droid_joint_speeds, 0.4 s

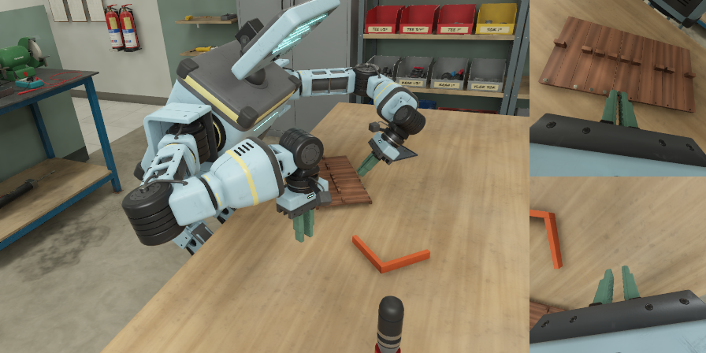R joints 126 70 -78 123 -83 100 78, 429 -330 107, 0 0 -100, -42 -91 0, 17. L joints 124 38 -97 94 129 -87 -98, 440 131 37, -57 -32 -76, -50 87 1, 6. Torso joints 272. Base. Camera 734 -1055 674, -42 78 -47, 90 44 -7

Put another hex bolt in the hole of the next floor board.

[0.00, 0.00, 0.00, 0.00, 0.00, 0.00, 0.00, 0.85, -0.03, 0.01, -0.01, 0.00, -0.02, 0.01, 0.00, 1.00, 0.000, 0.000, 0.000, 0.000]
